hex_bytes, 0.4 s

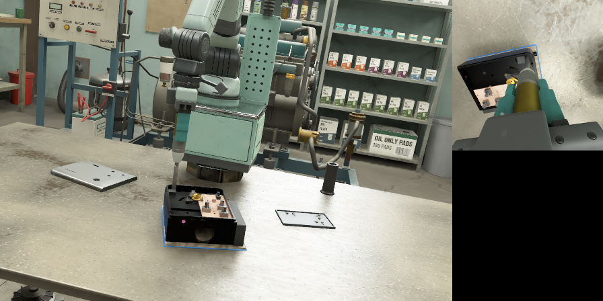R -75 289 1178, 0 100 0, -14 0 99, 34. Camera 501, 4 26 97, 99 -14 0

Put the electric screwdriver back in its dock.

7FA7FA6F5800800800BF8
